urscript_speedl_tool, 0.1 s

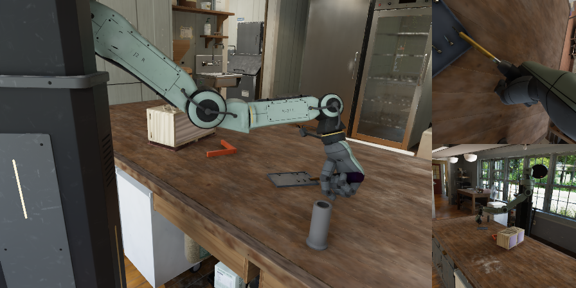R 331 402 710, -38 79 -48, 89 46 6, 0, tips 44 76 123, 27 49 78, 7 48 77, -13 45 71. Base. Camera 425, 1 32 95, 100 -2 0

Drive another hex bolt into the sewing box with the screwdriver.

speedl(in_tool([0.061, -0.012, -0.024, 0.00, 0.00, 0.00]), a=5)
rq_move(255)
set_thumb([0.000, 0.000, 0.000])
set_index([0.000, 0.000, 0.000])
set_middle([0.000, 0.000, 0.000])
set_ring([0.000, 0.000, 0.000])
set_base([0.000, 0.000, 0.00])
